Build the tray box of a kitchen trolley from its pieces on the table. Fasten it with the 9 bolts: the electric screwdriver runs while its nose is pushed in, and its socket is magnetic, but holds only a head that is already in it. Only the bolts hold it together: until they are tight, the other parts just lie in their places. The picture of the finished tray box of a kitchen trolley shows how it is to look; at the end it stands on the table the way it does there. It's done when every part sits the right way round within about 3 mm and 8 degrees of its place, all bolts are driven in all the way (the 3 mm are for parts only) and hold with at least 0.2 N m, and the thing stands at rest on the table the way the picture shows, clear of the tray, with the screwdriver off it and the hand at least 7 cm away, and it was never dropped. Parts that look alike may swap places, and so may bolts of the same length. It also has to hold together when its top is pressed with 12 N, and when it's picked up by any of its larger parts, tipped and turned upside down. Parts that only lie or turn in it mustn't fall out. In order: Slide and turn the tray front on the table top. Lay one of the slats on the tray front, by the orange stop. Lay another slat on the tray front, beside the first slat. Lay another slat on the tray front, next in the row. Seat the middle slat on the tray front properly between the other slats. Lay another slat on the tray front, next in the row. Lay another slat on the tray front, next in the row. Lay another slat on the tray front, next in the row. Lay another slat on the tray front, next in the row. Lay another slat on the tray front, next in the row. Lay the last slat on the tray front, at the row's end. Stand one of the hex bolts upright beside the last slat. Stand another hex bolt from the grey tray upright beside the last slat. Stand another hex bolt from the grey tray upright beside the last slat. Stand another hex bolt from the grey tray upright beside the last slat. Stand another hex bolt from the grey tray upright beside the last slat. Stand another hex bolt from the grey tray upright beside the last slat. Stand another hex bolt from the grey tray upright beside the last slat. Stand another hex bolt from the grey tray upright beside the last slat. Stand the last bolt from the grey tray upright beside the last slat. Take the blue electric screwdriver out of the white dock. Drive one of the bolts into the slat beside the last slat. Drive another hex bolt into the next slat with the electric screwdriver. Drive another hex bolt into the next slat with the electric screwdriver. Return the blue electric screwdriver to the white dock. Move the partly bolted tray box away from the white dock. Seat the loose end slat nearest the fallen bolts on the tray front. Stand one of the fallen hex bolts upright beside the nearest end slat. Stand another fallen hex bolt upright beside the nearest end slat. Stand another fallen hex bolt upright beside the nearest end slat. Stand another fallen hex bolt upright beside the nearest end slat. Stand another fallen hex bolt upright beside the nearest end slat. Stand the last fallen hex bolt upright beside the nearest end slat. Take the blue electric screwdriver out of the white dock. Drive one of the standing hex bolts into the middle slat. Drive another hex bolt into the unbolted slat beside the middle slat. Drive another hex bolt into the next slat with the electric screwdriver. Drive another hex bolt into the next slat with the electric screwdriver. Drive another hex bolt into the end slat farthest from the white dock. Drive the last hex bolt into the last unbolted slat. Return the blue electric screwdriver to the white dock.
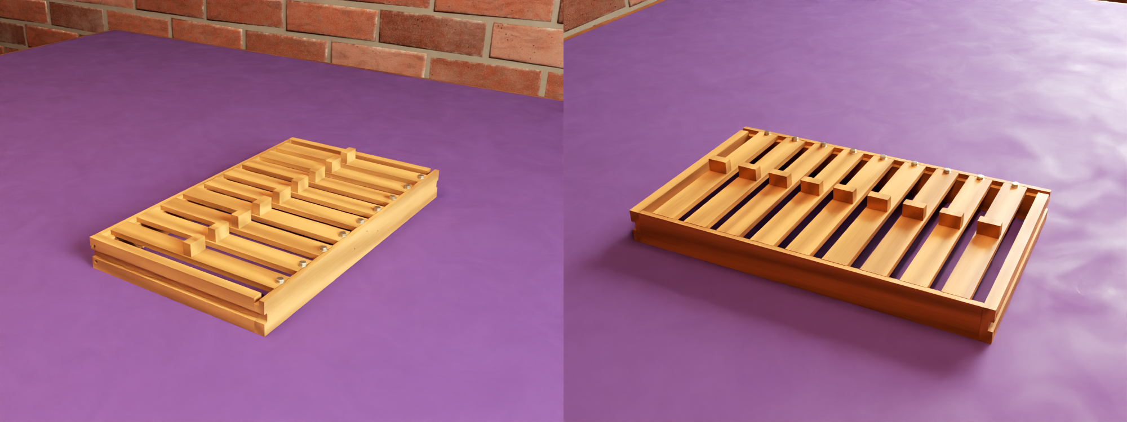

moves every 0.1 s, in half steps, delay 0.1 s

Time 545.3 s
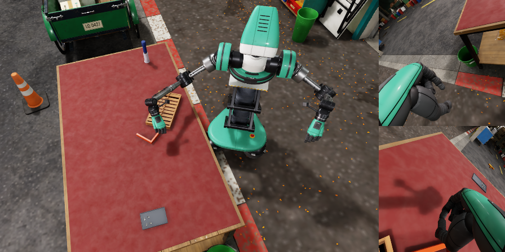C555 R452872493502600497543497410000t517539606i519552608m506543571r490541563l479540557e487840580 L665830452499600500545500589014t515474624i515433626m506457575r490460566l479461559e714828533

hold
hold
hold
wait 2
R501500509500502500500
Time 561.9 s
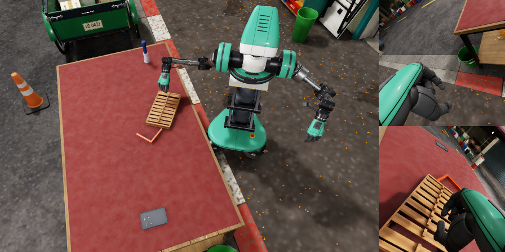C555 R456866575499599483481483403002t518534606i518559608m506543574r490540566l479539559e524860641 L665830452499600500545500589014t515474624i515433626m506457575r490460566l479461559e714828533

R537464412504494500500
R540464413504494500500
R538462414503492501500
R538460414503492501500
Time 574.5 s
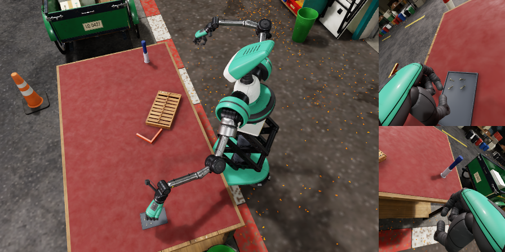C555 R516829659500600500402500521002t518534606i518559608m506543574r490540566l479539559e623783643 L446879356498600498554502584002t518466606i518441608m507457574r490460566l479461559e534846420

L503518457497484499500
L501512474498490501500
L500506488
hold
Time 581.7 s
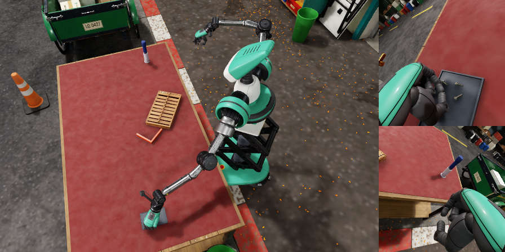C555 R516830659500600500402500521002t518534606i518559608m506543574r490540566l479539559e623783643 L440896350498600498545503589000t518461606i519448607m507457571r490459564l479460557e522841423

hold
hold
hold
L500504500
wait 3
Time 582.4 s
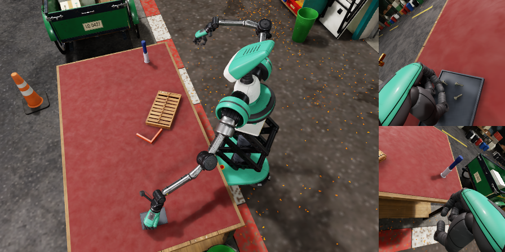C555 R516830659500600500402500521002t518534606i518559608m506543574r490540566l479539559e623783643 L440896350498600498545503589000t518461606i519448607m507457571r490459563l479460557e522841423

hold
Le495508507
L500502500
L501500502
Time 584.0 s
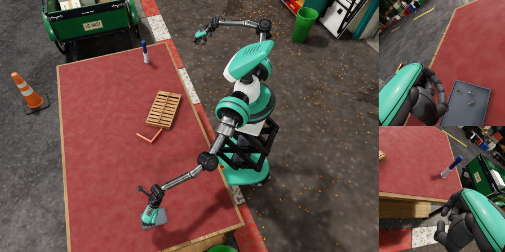C555 R516830659500600500402500521002t518534606i518559608m506543574r490540566l479539559e623783643 L440876350499600497545503589000t518462606i519448608m507457571r490459563l479460557e523839421

L500478500
hold
hold
hold
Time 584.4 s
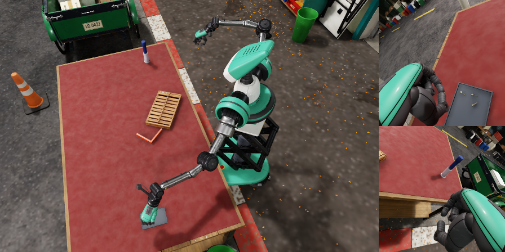C555 R516830659500600500402500521002t518534606i518559608m506543574r490540566l479539559e623783643 L440872350499600497545503589000t518462606i519448608m507457571r490459563l479460557e523837420

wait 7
L501498502500502500500
L502500511500504500500
L502500524500508500500
L504500546500516500500
L507502568502524499500
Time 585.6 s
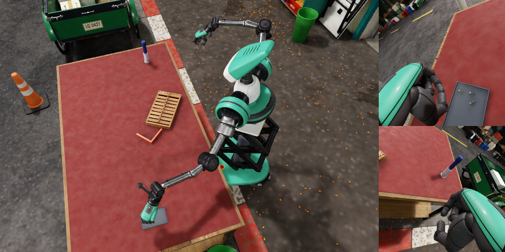C555 R516830659500600500402500521002t518534606i518559608m506543574r490540566l479539559e623783643 L441872353499600497548503588000t518462606i519448608m507457571r490459563l479460557e524840421

L511504586502530499500
L510504598502534499500
L511504602504536500500e544542516
L511502602503536498500
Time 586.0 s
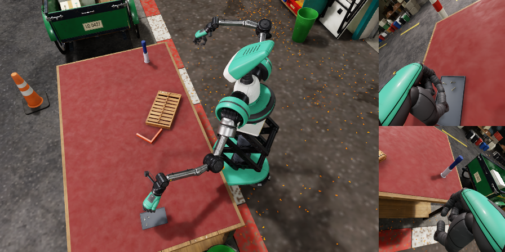C555 R516830659500600500402500521002t518534606i518559608m506543574r490540566l479539559e623783643 L442873373498600498568503573000t518462606i519448608m507457571r490459563l479460557e535853425

L511502602503536498500
L511504602503538498500
L511504602502538499500
L509504603502536499500
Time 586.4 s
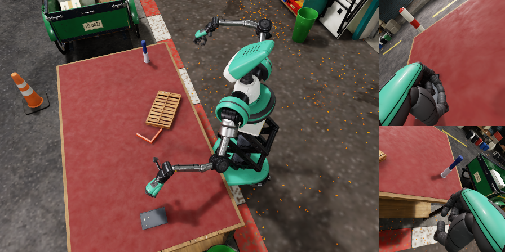C555 R516830659500600500402500521002t518534606i518559608m506543574r490540566l479539559e623783643 L444873392499600499583502556000t518461606i519448608m507457571r490459563l479460557e541858428

L509502603503536498500
L509502603503538498500
L510504605503538498500
L510502605503536498500e514506504
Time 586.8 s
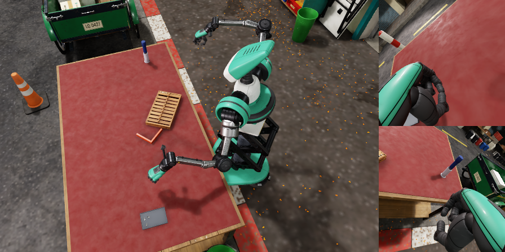C555 R516830659500600500402500521002t518534606i518559608m506543574r490540566l479539559e623783643 L446874414499600500595501531000t518461606i519448608m507457571r490459563l479460557e546862431

L509502603503536498500
L511500602502538499500
L509500603502538499500
L509502603502536499500
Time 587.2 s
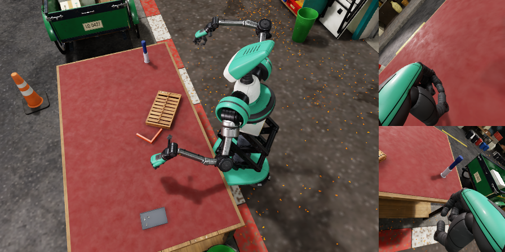C555 R516830659500600500402500521002t518534606i518559608m506543574r490540566l479539559e623783643 L449874437500600501600500505000t518461606i519448608m507457571r490459563l479460557e548863432

L509502603502536499500
L509502603501536497500
L508502602501536497500
L508500602503536498500
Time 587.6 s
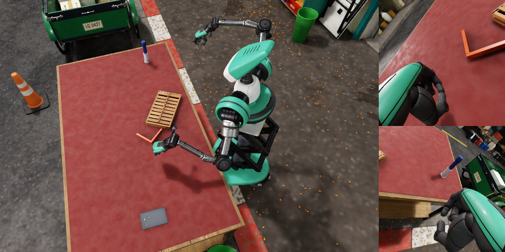C555 R516830659500600500402500521002t518534606i518559608m506543574r490540566l479539559e623783643 L451875459501600501598499478000t518461606i519448608m507457571r490459563l479460557e546864433

L510500601502536499500
L511500602502536499500
L509502603502536499500
L508504602502536499500
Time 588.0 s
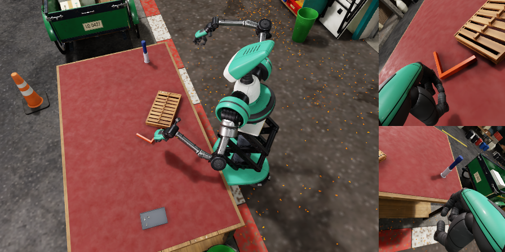C555 R516830659500600500402500521002t518534606i518559608m506543574r490540566l479539559e623783643 L453875481503600500588498453000t518461606i519448608m507457571r490459563l479460557e539863434

L508502602502536499500
L509502603502536499500
L509502603502536499500
L509500603502536499500e450504550
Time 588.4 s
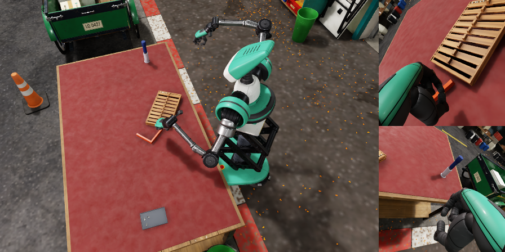C555 R516830659500600500402500521002t518534606i518559608m506543574r490540566l479539559e623783643 L455875503504600499572497431000t518461606i519448608m507457571r490459563l479460557e528862438

L509500603502534499500
L509502603500534500500
L511502602500536500500
L512502604502536499500
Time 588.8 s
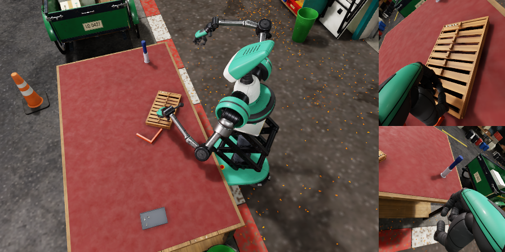C555 R516830659500600500402500521002t518534606i518559608m506543574r490540566l479539559e623783643 L457876528504600497548496413000t518461606i519448608m507457571r490459563l479460557e515861454

L512502604502536499500
L511502602500536500500
L511502602500534500500
L512502604502534499500
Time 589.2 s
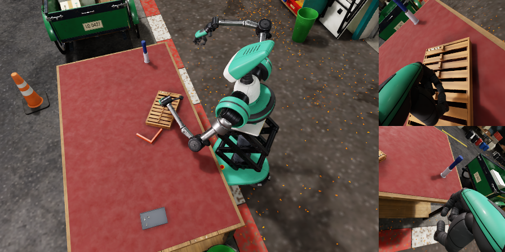C555 R516830659500600500402500521002t518534606i518559608m506543574r490540566l479539559e623783643 L459877548505600496526495404000t518461606i519448608m507457571r490459563l479460557e508860466

L510502605502536499500
L507502604500536500500
L508500602501536502500
L509502599501534502500e482450584
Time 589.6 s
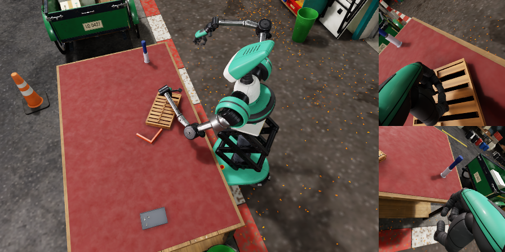C555 R516830659500600500402500521002t518534606i518559608m506543574r490540566l479539559e623783643 L461877570504600494499494400000t518461606i519448608m507457571r490459563l479460557e502855485

L508510581500528500500
L504516560500522500500
L503522537503512501500
L500524521503504501500
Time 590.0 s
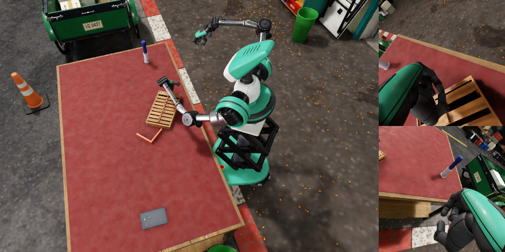C555 R516830659500600500402500521002t518534606i518559608m506543574r490540566l479539559e623783643 L463880589503600493476493403000t518461606i519448607m507457571r490459563l479460557e500844503

L500520507
L500512500
hold
hold
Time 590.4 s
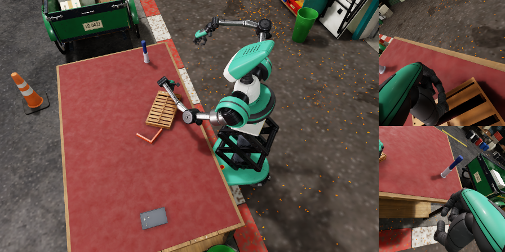C555 R516830659500600500402500521002t518534606i518559608m506543574r490540566l479539559e623783643 L463884590503600493476494403000t518461606i519448607m507457571r490459563l479460557e501845504

hold
L500500500
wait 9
L500500500
L500504500
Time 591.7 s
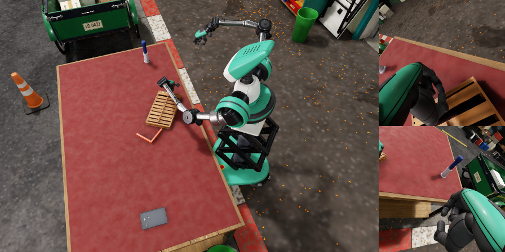C555 R516830659500600500402500521002t518534606i518559608m506543574r490540566l479539559e623783643 L463884590503600494476494403000t518461606i519448607m507457571r490459563l479460557e501845504

L499508498
L500512496500502500500
L500514496
L501512497500502500500
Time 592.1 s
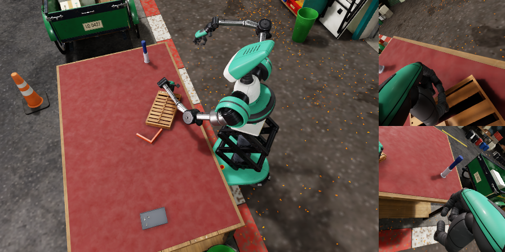C555 R516830659500600500402500521002t518534606i518559608m506543574r490540566l479539559e623783643 L462886590502600494475494403000t518461606i519448607m507457571r490459563l479460557e501845504

L501508497
hold
L500500500
hold
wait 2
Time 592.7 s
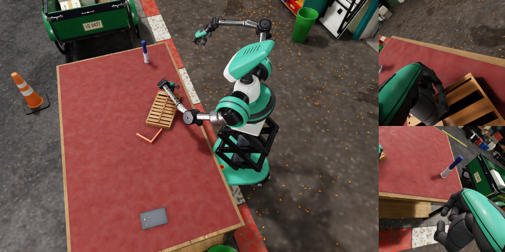C555 R516830659500600500402500521002t518534606i518559608m506543574r490540566l479539559e623783643 L462887590502600494474494403000t518461606i519448607m507457571r490459563l479460557e501846504

L500500500
L500502500
L500504500
hold
L502502499
hold
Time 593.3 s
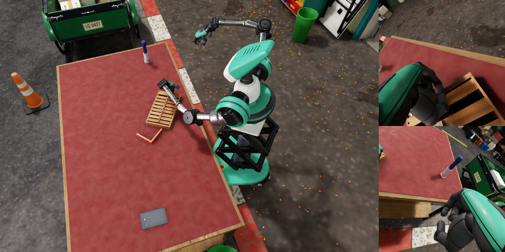C555 R516830659500600500402500521002t518534606i518559608m506543574r490540566l479539559e623783643 L462888590502600493475494403000t518461606i519448607m507457571r490459563l479460557e501846504

L499502498
hold
L500502500
hold
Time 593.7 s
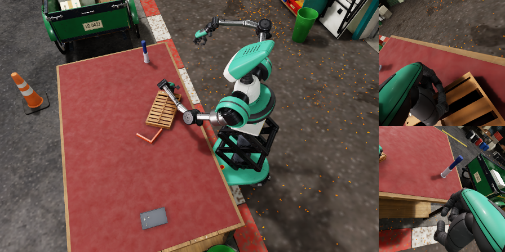C555 R516830659500600500402500521002t518534606i518559608m506543574r490540566l479539559e623783643 L462889590502600493475494403000t518461606i519448607m507457571r490459563l479460557e502846504

hold
L500500500
L500502500
L500502500
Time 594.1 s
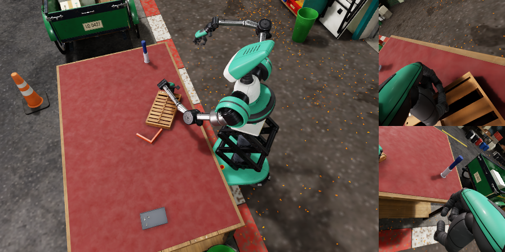C555 R516830659500600500402500521002t518534606i518559608m506543574r490540566l479539559e623783643 L462889590502600494475494403000t518461606i519449607m507457571r490459563l479460557e502846504

L500500500
hold
hold
hold
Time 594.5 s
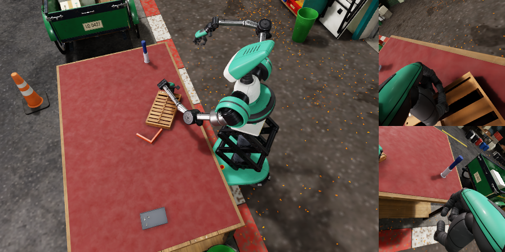C555 R516830659500600500402500521002t518534606i518559608m506543574r490540566l479539559e623783643 L462889590502600494475494403000t518461606i519449607m507457571r490459563l479460557e502846504

hold
hold
hold
hold
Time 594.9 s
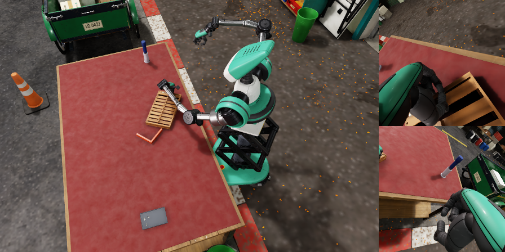C555 R516830659500600500402500521002t518534606i518559608m506543574r490540566l479539559e623783643 L462889590502600494474494403000t518461606i519449607m507457571r490459563l479460557e502846504

hold
Lt500501500i500499500
Lt500502500i500498500
Lt500503500i500497500
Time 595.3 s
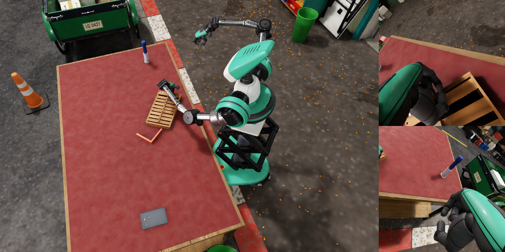C555 R516830659500600500402500521002t518534606i518559608m506543574r490540566l479539559e623783643 L462889590502600494475494403000t518462606i520448607m507457571r490459563l479460557e502846504

Lt500501500
Lt500499500
hold
hold
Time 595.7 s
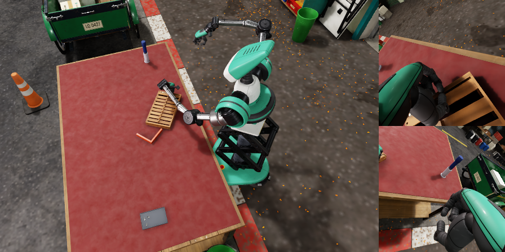C555 R516830659500600500402500521002t518534606i518559608m506543574r490540566l479539559e623783643 L462889590502600494475494403000t518463606i520446607m507457571r490459563l479460557e502846504

Li499499501
hold
hold
L499498498
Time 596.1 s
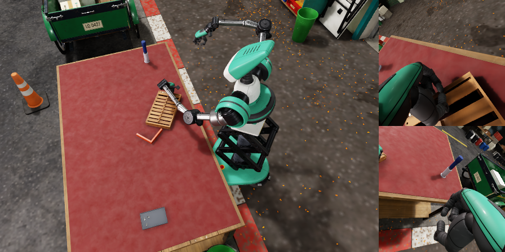C555 R516830659500600500402500521002t518534606i518559608m506543574r490540566l479539559e623783643 L462889590502600494475494403000t518462606i519446607m507457571r490459563l479460557e502846504

L499496498
L499490498
L498482501i500498500m500500501r500500501l500500501
L492464502t500503501i500495500m500500502r500500502
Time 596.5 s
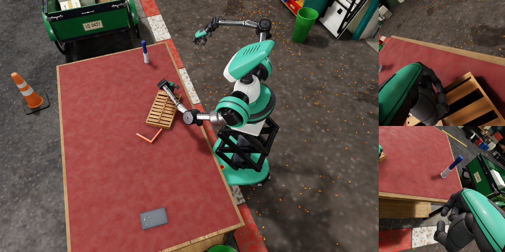C555 R516830659500600500402500521002t518534606i518559608m506543574r490540566l479539559e623783643 L462888590502600494474494403000t518462606i519445608m507457571r490459563l479460557e501846504

L482442506l500500502
L478436506m499500502r500500502
L481448504l500501501
L489468502i499500500
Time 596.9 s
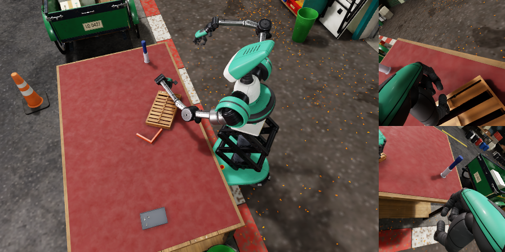C555 R516830659500600500402500521002t518534606i518559608m506543574r490540566l479539559e623783643 L458876591502600494475494403001t518465607i519440608m506457574r490459566l479460559e499840506

hold
L500496500
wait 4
L500500500
hold
hold
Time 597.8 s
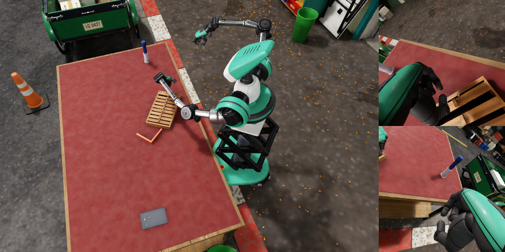C555 R516830659500600500402500521002t518534606i518559608m506543574r490540566l479539559e623783643 L457874591502600494474494403002t518465607i518440608m506457574r490459566l479461560e498838507

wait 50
L500500496
L498500485501496502500
L498500469501488502500
L498502453500480500500
L496502438500476500500
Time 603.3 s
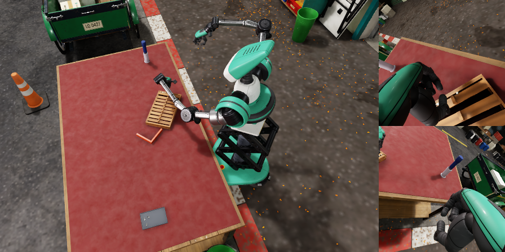C555 R516830659500600500402500521002t518534606i518559608m506543574r490540566l479539559e623783643 L457874588502600494478494403002t518465607i518440608m506457574r490459566l479461560e498841503

L494504422500470500500
L495504415502466499500
L494504413502466499500
L494502413500466500500
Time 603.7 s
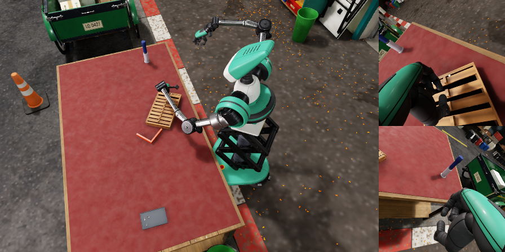C555 R516830659500600500402500521002t518534606i518559608m506543574r490540566l479539559e623783643 L456875570503600496504496400002t518465607i518440608m506457574r490459566l479461560e501853482

L495502415499466498500
L495502415499466498500
L495502415500466500500
L494502413500466500500
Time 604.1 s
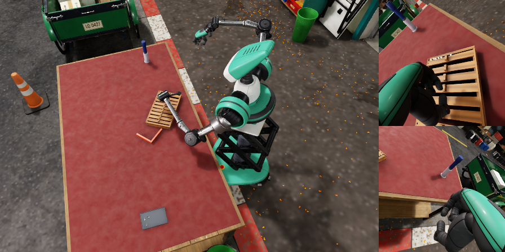C555 R516830659500600500402500521002t518534606i518559608m506543574r490540566l479539559e623783643 L455875551504600497529496404002t518465607i518440608m506457574r490459566l479461560e506858465

L494504413500466500500
L492504414500466500500
L493502416500466500500
L495502415500466500500
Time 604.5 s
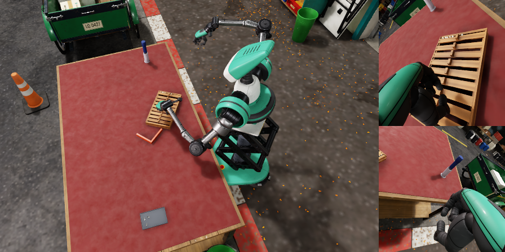C555 R516830659500600500402500521002t518534606i518559608m506543574r490540566l479539559e623783643 L454876535504600499550497414002t518465607i518440608m506457574r490459566l479461560e511859453

L495502415498466501500
L495502415498466501500
L495502415500466500500
L494504413500466500500
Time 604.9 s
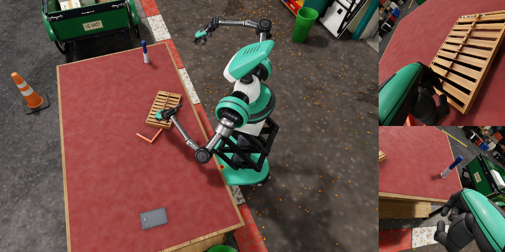C555 R516830659500600500402500521002t518534606i518559608m506543574r490540566l479539559e623783643 L453876516503600500571498429002t518465607i518440608m506457574r490459566l479461560e520858440

L494504413498466501500
L495504415498464501500
L495504415499464498500
L494504413499466498500
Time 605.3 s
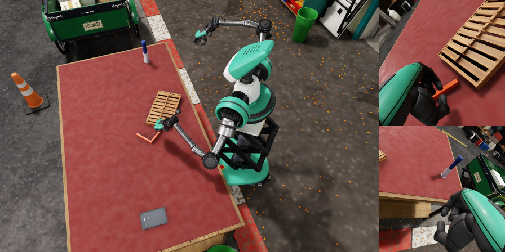C555 R516830659500600500402500521002t518534606i518559608m506543574r490540566l479539559e623783643 L452877497502600502587499450002t518465607i518440608m506457574r490459566l479461560e531857431

L494504413498466501500
L494504413498466501500
L494504413498466501500
L496504412498464501500
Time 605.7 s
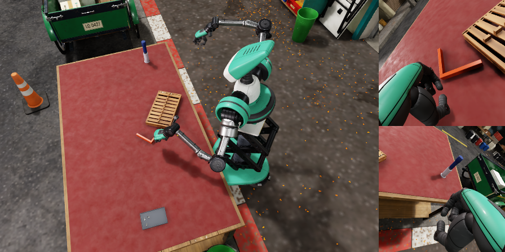C555 R516830659500600500402500521002t518534606i518559608m506543574r490540566l479539559e623783643 L450878479502600502597499474002t518465607i518440608m506457574r490459566l479461560e540858428

L496504412498464501500
L495504415499466498500
L496506417499466498500
L495506415498464501500
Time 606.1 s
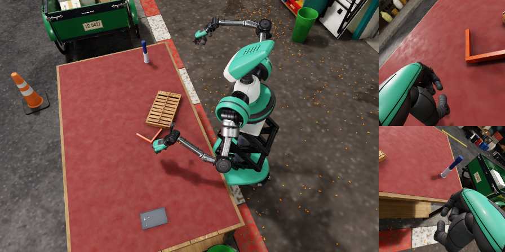C555 R516830659500600500402500521002t518534606i518559608m506543574r490540566l479539559e623783643 L449878460501600502600499500002t518465607i518440608m506457574r490459566l479461560e547859427

L494504413498464501500
L495502415498466501500
L495502415498466501500
L492502414498464501500
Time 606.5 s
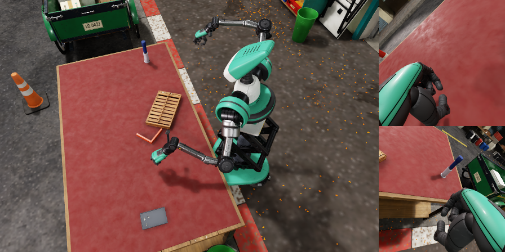C555 R516830659500600500402500521002t518534606i518559608m506543574r490540566l479539559e623783643 L448879441500600502596500526002t518465607i518440608m506457574r490459566l479461560e550860428

L492502414498464501500
L492502414497466499500
L493502416497466499500
L493502416498466501500
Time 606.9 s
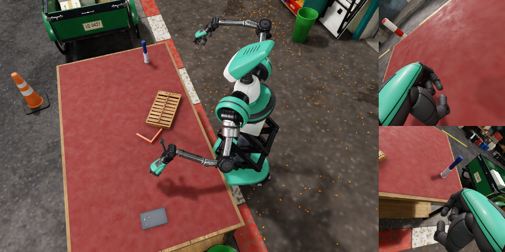C555 R516830659500600500402500521002t518534606i518559608m506543574r490540566l479539559e623783643 L447880423499600501586500551002t518465607i518440608m506457574r490459566l479461560e548860428

L495502415497466502500
L495502415497464502500
L495502415498464501500e478484490
L495502415497466499500
